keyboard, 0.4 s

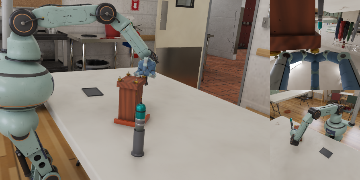R 58 270 1160, -17 4 -99, 86 -49 -16, 1, tips 0 -8 132, 7 4 132, -8 5 132. Base. Camera 494, 2 29 96, 100 -6 0

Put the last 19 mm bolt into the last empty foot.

> f2 x1
